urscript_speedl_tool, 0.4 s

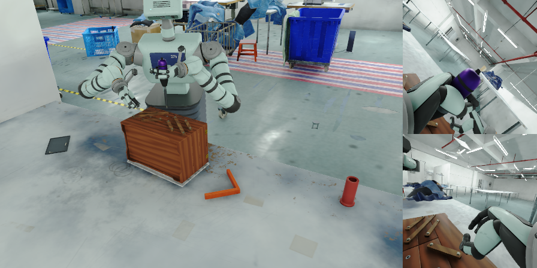R -267 494 1105, 64 72 -25, -9 -26 -96, 5, tips 15 27 90, 15 52 91, 6 36 62. L -211 368 1166, -99 -8 -13, -12 -6 99, 0, tips 11 -38 97, 17 -26 97, 5 -37 69. Base. Camera 750, -2 49 87, 100 4 0

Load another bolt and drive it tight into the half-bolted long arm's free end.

speedl(in_tool([-0.001, 0.000, -0.001, 0.00, 0.00, 0.00]), a=5) # right
rq_move(240) # right
set_thumb([0.000, 0.000, 0.000]) # right
set_index([0.000, 0.000, 0.000]) # right
set_middle([0.000, 0.000, 0.000]) # right
speedl(in_tool([-0.022, -0.006, -0.002, 0.03, -0.01, 0.00]), a=5) # left
rq_move(255) # left
set_thumb([0.000, 0.000, 0.000]) # left
set_index([-0.001, 0.002, -0.003]) # left
set_middle([0.000, 0.000, 0.000]) # left
set_base([0.000, 0.000, 0.000])
